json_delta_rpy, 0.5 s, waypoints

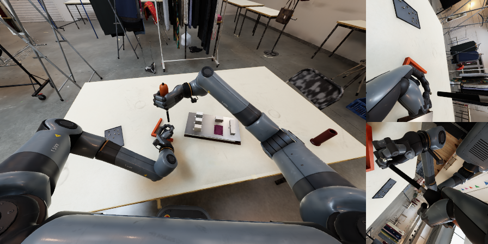R 541 149 254, 30 95 -10, -95 30 -6, 0, tips 38 56 106, 24 36 71, 6 35 70, -12 31 65. L 522 87 94, 92 -38 9, -36 -72 60, 0, tips 17 -39 107, 24 -50 109, 6 -44 65, -13 -42 58. Base. Camera 127 4 601, 64 2 -77, 4 -100 0

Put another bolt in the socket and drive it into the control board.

{"right": {"position": {"x": -1.2, "y": -1.0, "z": -5.3}, "rotation": {"roll": -0.3, "pitch": 0.1, "yaw": -0.2}, "thumb": {"thumb_x": -1.0, "thumb_y": 4.0, "thumb_z": -1.9}, "index": {"index_x": 1.0, "index_y": 10.5, "index_z": -14.3}, "middle": {"middle_x": 0.0, "middle_y": 10.5, "middle_z": -12.0}, "ring": {"ring_x": -1.0, "ring_y": 11.2, "ring_z": -13.6}}, "left": {"position": {"x": -0.7, "y": 0.1, "z": 0.4}, "rotation": {"roll": -0.1, "pitch": 0.1, "yaw": -0.1}, "thumb": {"thumb_x": 1.1, "thumb_y": -3.5, "thumb_z": -1.5}, "index": {"index_x": 0.0, "index_y": 3.7, "index_z": -2.1}, "middle": {"middle_x": 0.0, "middle_y": 0.0, "middle_z": 0.4}, "ring": {"ring_x": 0.2, "ring_y": 0.7, "ring_z": 0.9}}, "base": {"forward": 0.1, "left": 0.0, "turn_left": 0.0}}
